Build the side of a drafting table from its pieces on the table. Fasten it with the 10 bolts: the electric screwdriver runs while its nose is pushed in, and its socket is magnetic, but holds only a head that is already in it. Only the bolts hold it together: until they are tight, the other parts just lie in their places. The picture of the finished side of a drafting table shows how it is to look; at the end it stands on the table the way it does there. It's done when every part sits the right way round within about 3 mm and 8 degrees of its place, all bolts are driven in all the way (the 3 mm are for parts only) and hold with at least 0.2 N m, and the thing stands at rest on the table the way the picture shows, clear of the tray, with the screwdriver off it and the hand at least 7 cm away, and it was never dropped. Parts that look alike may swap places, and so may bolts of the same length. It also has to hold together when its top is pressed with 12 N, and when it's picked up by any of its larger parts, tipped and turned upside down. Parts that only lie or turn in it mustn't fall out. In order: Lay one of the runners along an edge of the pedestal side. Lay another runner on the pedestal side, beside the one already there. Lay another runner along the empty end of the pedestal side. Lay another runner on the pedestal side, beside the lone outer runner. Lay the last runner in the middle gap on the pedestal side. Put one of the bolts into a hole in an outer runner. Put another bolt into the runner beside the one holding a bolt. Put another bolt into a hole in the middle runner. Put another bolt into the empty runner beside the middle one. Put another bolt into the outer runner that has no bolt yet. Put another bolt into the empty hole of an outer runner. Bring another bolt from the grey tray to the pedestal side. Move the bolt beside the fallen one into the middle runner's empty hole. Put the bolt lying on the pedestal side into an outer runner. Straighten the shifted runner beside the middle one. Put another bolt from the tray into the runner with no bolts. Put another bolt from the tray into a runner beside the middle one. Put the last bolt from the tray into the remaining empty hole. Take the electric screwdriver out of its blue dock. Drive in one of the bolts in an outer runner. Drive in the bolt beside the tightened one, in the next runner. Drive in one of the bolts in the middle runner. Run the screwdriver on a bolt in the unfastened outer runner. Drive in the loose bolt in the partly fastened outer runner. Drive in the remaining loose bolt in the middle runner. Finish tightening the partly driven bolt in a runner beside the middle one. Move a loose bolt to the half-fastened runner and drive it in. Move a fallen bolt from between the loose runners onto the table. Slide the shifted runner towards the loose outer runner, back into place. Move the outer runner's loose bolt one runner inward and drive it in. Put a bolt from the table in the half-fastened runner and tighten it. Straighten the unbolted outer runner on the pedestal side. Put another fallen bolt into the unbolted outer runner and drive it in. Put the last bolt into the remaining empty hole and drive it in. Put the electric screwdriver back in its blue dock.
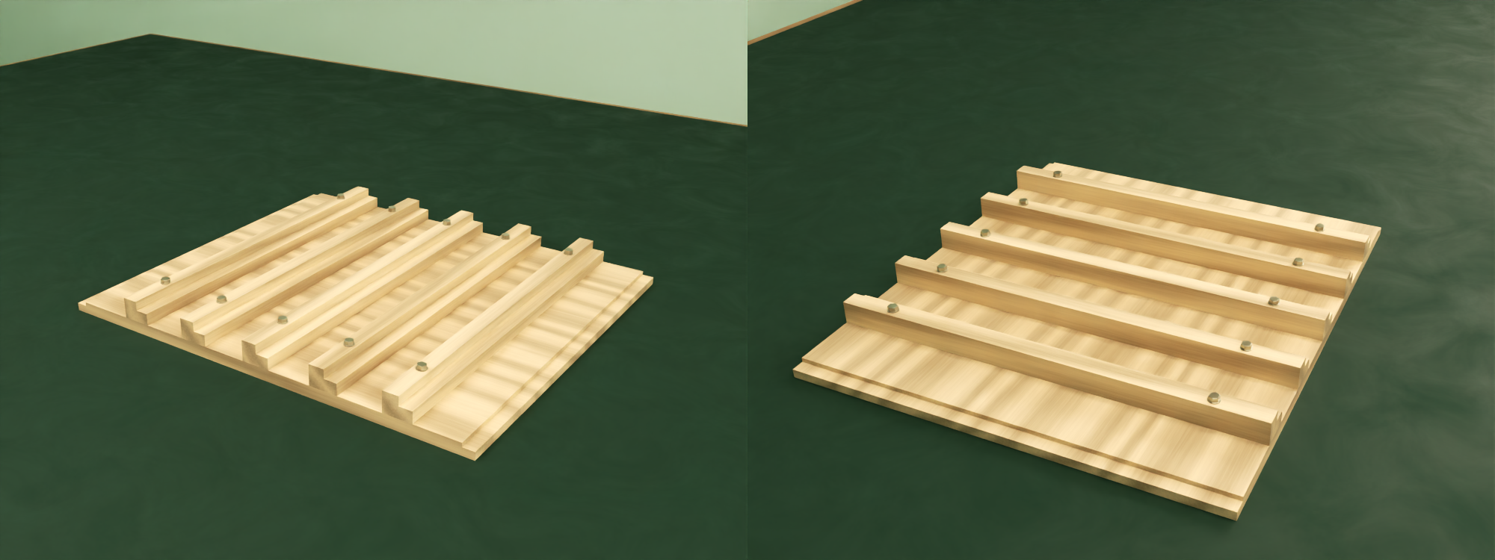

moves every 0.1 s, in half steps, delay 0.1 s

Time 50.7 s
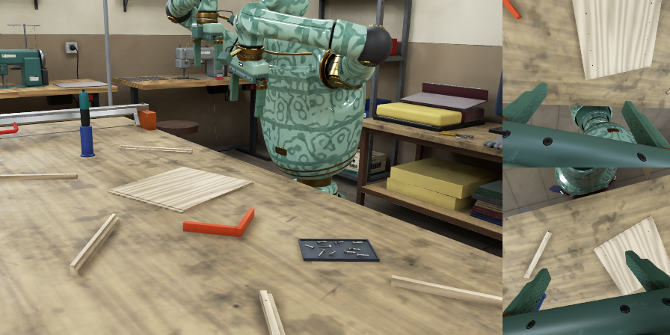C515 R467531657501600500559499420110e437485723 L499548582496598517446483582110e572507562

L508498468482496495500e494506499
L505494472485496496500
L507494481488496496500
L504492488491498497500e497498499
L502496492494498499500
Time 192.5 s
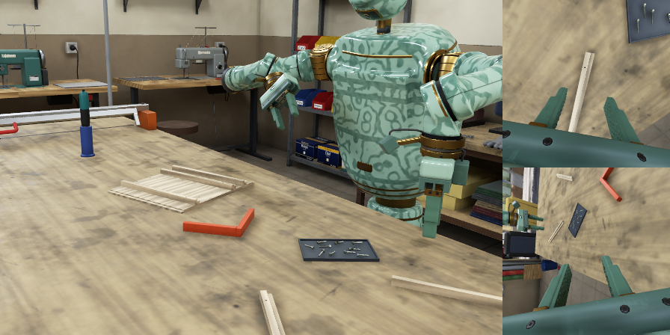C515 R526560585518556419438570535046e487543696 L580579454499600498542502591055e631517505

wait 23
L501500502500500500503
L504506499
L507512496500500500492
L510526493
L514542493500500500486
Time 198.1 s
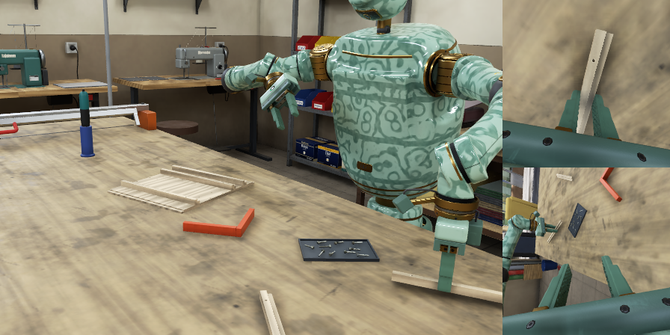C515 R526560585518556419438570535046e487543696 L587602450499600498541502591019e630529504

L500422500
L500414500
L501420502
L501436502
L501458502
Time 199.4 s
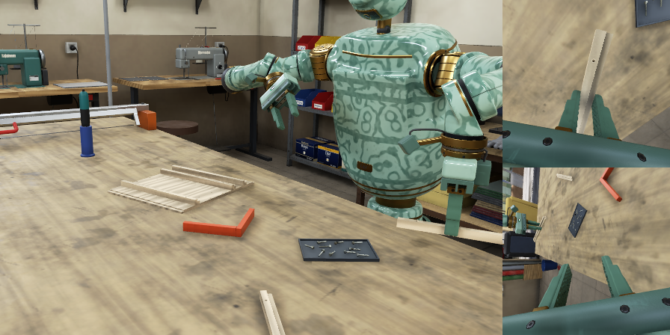C515 R526560585518556419438570535046e487543696 L587578450499600498541502591019e634518505

B507479500
B511468500
B514459500
B517451500
B519445500
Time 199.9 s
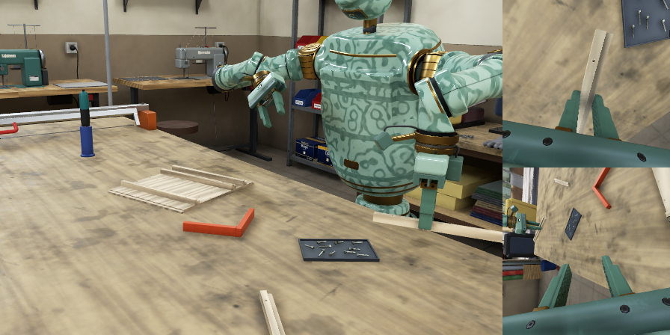C515 R515560593518556419438570535046e476543703 L576578458499600498541502591019e623518512

B521440500
B522436500
B522435500
B522435500
L503498501 B521438501
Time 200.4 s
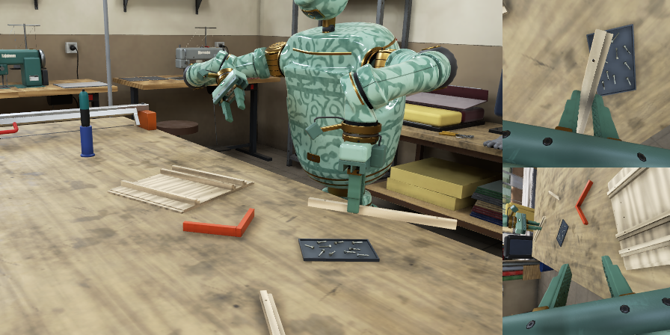C515 R487560613518556419438570535046e449543723 L548578477499600498541502591019e595518532

B520442500
B518449500
B515457500
B512466500
B508476500
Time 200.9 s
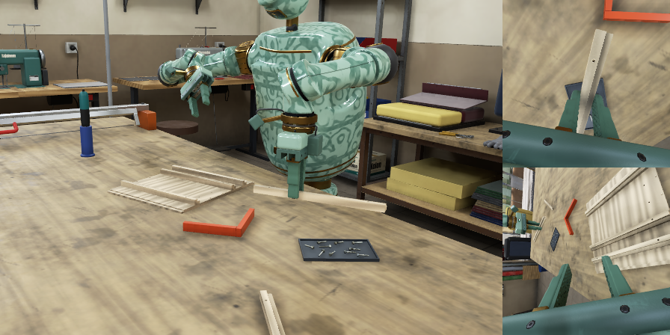C515 R462560630519556419438571535046e424543740 L524578494499600498541502591019e571518549

B504487500
hold
hold
hold
hold
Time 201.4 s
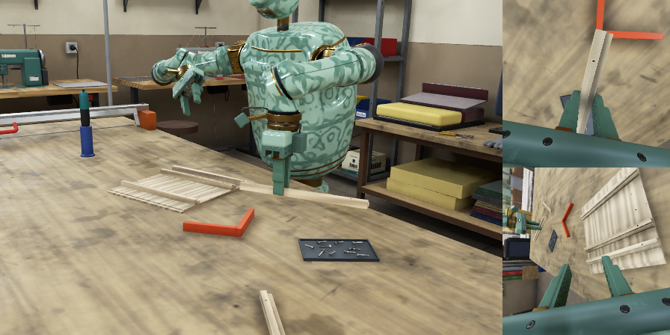C515 R457560634519556419438570535046e418543744 L519578498499600498541502591019e565518553

hold
hold
hold
hold
hold
hold
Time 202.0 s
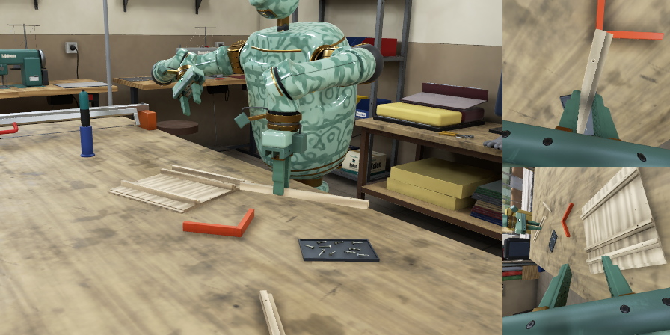C515 R457560634519556419438570535046e418543744 L518578498499600498541502591019e565518553

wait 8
L499498503
L494498509
L485498520
L472500533500502500500
L460500544500504500500
L449500556
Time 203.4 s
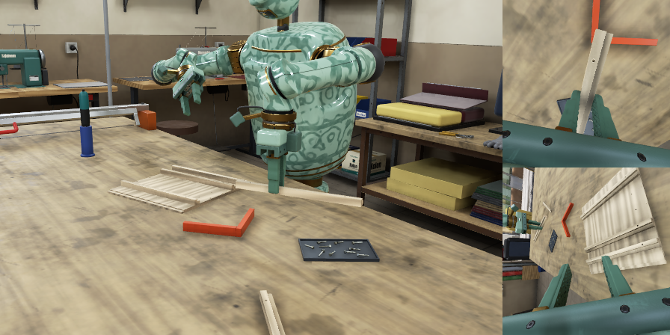C515 R457560634519556419438570535046e418543744 L515578502499600498542502591019e566517553

L439500567500504500500
L436502574500504500500
L435502575501504502500
L435502572501504502500
L434502573502504499500
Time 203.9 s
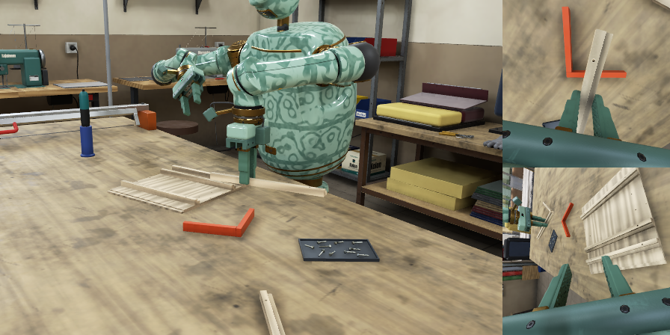C515 R457560634519556419438570535046e418543744 L499579520499600498545502589019e563517553

L435502575502504499500
L436502574501504502500
L437502571501506502500
L435500572
L435502575500504500500
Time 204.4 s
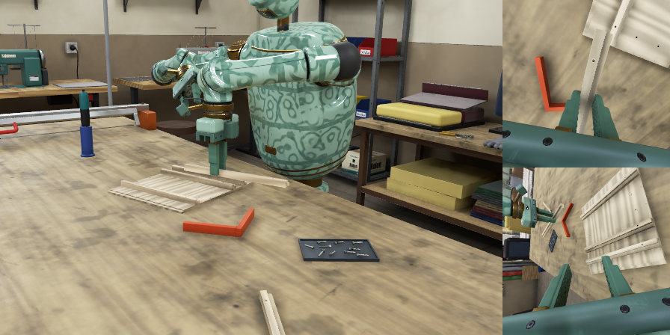C515 R457560634519556419438570535046e418543744 L482580539499600498548502588019e551516554

L436502577500504500500
L435500575500504500500
L436500574500504500500
L436502574500506500500
L435502572
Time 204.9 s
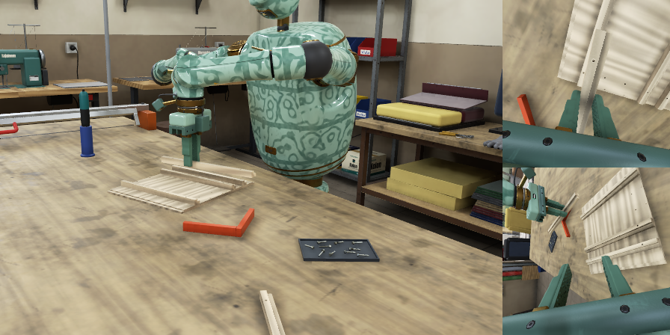C515 R457560634518556419438570535046e418543744 L465580558500600498551501586019e535517559

L433500572499504503500
L433500572499504503500
L434502573500504500500
L434502573500504500500
L435500572499504503500
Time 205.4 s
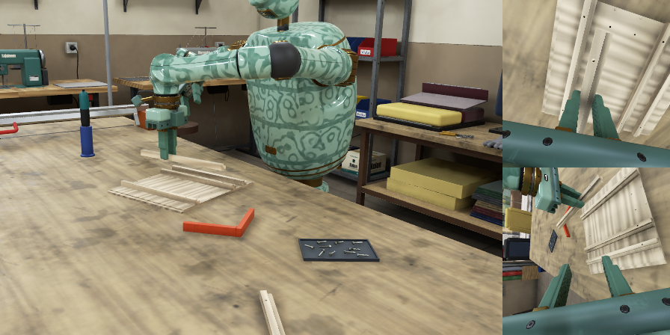C515 R457560634518556419438570535046e418543744 L447581578500600499555501584019e517518569

L441500566499504503500
L451500557
L462500545500504500500
L476500528
L487500516
